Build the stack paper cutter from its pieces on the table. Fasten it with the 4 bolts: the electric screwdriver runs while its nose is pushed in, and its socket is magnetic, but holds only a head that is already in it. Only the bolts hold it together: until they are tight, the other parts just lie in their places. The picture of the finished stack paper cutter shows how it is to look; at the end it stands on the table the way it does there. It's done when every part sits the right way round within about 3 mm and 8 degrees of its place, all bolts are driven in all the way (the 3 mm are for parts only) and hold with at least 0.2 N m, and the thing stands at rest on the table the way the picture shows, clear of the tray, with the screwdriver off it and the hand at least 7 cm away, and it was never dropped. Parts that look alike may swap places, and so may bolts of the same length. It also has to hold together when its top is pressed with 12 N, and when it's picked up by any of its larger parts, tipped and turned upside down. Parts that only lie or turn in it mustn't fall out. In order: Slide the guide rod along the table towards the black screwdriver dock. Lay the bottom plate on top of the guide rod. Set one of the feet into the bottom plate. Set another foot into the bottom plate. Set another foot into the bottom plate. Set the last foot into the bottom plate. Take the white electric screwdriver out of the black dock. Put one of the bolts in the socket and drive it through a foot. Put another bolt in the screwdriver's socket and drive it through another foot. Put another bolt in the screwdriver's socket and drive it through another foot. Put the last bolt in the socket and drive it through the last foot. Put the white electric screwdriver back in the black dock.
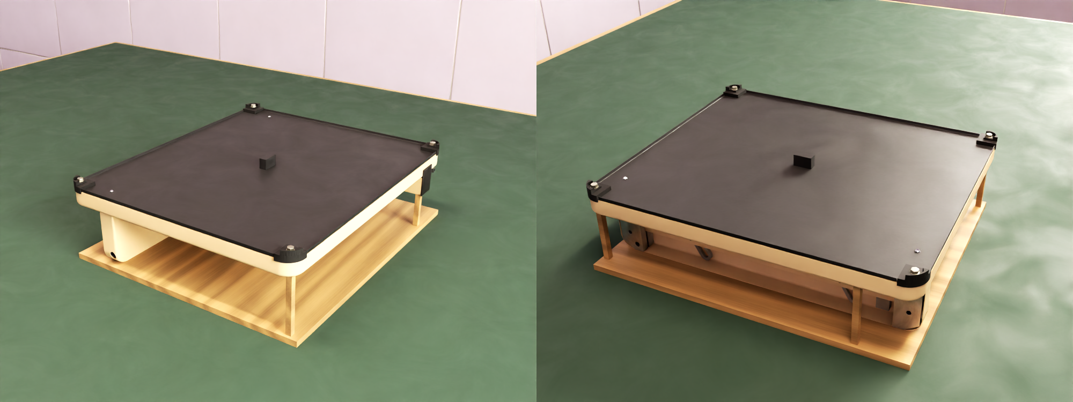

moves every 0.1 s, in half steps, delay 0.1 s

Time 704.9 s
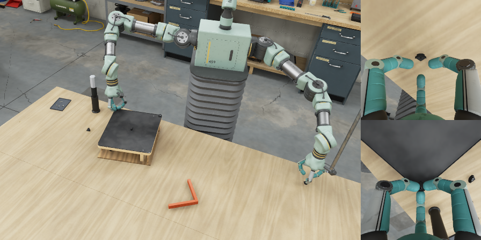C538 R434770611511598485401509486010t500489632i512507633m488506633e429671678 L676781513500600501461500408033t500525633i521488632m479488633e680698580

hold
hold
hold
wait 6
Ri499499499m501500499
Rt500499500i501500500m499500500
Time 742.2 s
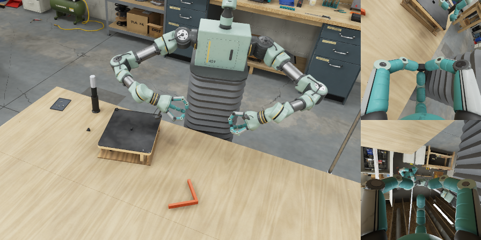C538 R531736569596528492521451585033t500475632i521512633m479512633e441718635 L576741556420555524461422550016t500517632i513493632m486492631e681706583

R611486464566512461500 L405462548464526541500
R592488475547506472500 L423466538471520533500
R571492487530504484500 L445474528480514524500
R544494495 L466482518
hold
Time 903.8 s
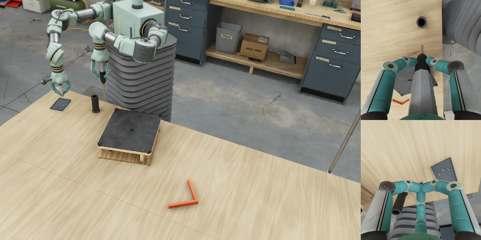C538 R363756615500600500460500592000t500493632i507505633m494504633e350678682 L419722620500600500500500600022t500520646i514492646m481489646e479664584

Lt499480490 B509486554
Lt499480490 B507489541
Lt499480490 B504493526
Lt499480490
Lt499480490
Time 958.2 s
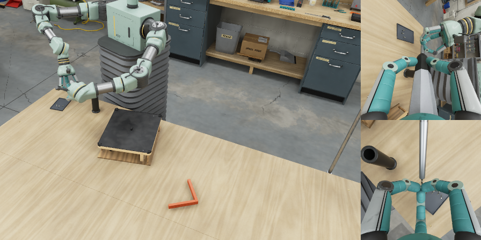C538 R367760635521589458403522498007t500489632i510505632m490506633e316682712 L382740603460551576467414540022t500520646i514492646m481490646e468702592

R500500504502502499500t500499500 L506492499t499480490
R494506511504504500500 L517484490498500501500t499480490
R487516519511510499500 L538476482491502500500t499480490
R480524523518518501500 L566468481480504500500t499480490
R474532521527526501500 L594466485471508498500t499480490
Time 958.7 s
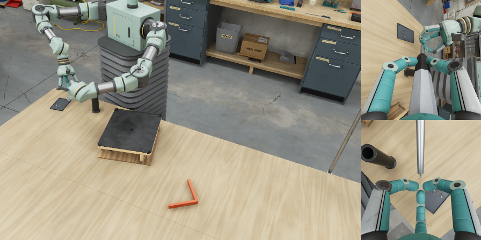C538 R366762636520590461403522502010t500487633i511506633m489506632e316682713 L385738601460553575468415542022t500520646i514492646m481490646e472700591

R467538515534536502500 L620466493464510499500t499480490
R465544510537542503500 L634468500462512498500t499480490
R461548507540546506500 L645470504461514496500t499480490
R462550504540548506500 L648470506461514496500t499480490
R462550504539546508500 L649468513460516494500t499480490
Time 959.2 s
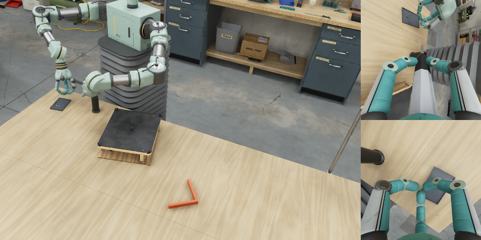C538 R359770639511597478406518529010t500487633i511506633m489506632e319683705 L407733599465569563470428563022t500520646i514492646m481490646e496692589

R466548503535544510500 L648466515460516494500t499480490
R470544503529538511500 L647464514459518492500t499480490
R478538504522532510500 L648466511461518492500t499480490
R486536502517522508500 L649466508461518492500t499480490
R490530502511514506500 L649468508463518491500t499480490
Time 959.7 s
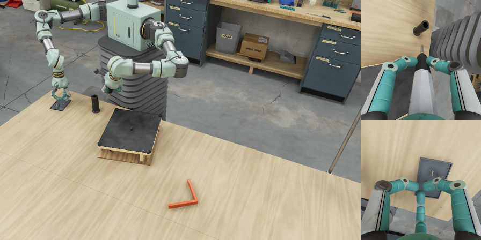C538 R353779639502600497417504555010t500487633i511506633m489506632e324686697 L436728601474585546475448582022t500520646i514492646m481490646e521683595

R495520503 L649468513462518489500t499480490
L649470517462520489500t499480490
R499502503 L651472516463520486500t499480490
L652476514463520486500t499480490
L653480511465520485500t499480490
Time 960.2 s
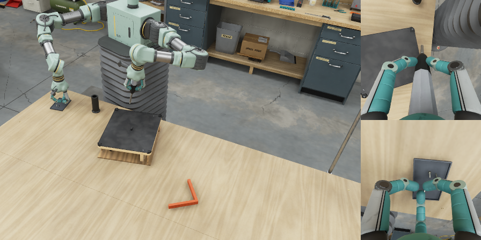C538 R352783639500600501419500559010t500487633i511506633m489506632e326688695 L464724602484595526483472595022t500520646i514492646m481490646e543679607

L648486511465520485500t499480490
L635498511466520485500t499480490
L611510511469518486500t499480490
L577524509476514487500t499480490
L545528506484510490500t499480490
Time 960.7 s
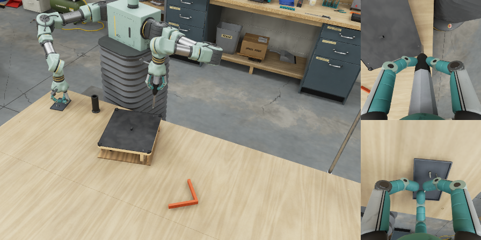C538 R352783639500600500419500559010t500487633i511506633m489506632e326688695 L490724603494600505494495600022t500520646i514492646m481490646e559682624

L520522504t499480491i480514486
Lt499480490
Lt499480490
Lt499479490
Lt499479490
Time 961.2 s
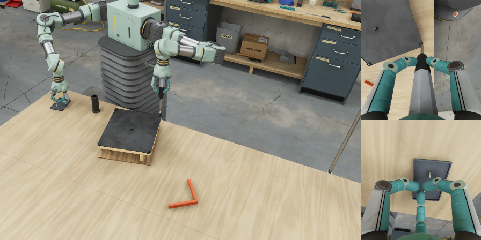C538 R352783639500600501419500559010t500487633i511506633m489506632e326688695 L494727603498600500497500600023t500520646i514492646m481490646e561682626

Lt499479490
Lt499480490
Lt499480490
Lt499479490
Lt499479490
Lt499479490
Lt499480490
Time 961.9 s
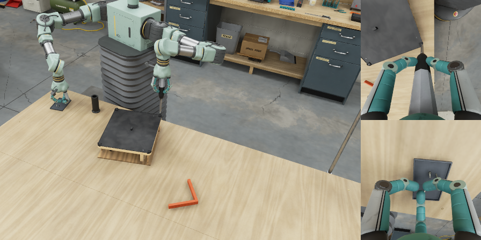C538 R352783639500600500419500559010t500487633i511506633m489506632e326688695 L494727603498600500497500600022t500520646i514492646m481490646e561682626

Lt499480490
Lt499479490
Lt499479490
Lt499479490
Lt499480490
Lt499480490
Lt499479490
